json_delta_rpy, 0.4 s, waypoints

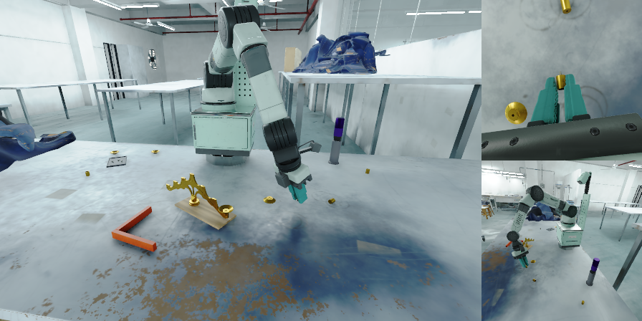R 406 311 51, -27 32 -91, 76 65 0, 14. Camera 1032 231 401, -92 -14 -36, -15 99 0

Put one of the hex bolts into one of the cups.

{"arm": {"position": {"x": 5.0, "y": -6.3, "z": 2.4}, "rotation": {"roll": 11.3, "pitch": 9.7, "yaw": 0.6}, "grip": 0.12}}
